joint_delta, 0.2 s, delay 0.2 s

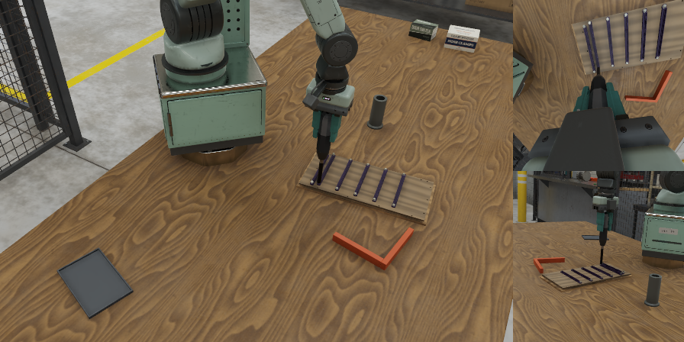R joints -16 33 35 131 -39 27 -59, 245 228 174, -2 1 -100, 62 79 0, 30. Camera 1068 -148 809, -74 19 -65, 24 97 1

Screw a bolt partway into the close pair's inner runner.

R496499496501496497504470
